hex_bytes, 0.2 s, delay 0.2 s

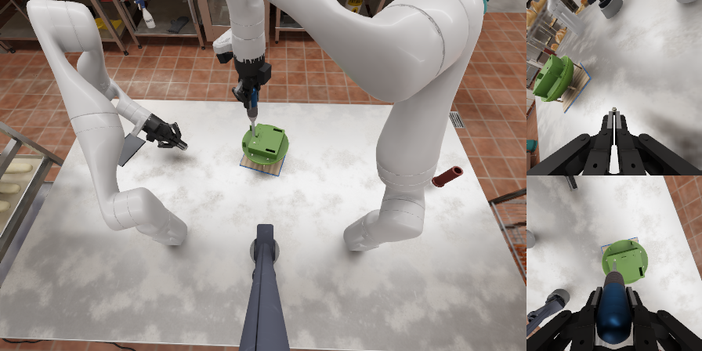R -34 465 481, -1 100 0, 54 1 84, 34. L -330 729 500, 74 59 -32, -67 60 -44, 2. Camera 805, 0 90 44, 100 0 0

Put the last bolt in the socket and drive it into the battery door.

800800800800800800FFF87977691E8819304FCFFF
